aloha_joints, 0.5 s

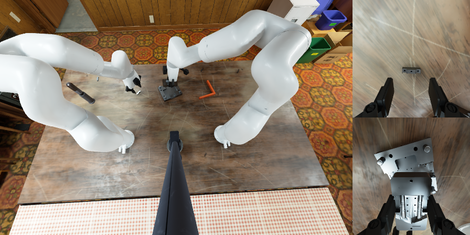R joints 45 8 -4 126 12 41 -64, 415 11 131, -2 16 -99, -99 -12 0, 50. L joints 46 -3 -36 150 -3 33 68, 417 261 68, 0 0 -100, 82 -57 0, 56. Camera -104 -3 782, 36 -2 -93, -5 -100 0
[0.806, -0.055, -0.624, 2.621, -0.056, 0.569, 1.192, 0.63, 0.783, 0.141, -0.061, 2.196, 0.211, 0.723, -1.122, 0.57]

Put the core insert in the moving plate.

[0.806, -0.055, -0.624, 2.621, -0.056, 0.568, 1.192, 0.63, 0.877, 0.281, -0.108, 2.109, 0.052, 0.758, -1.224, 0.46]
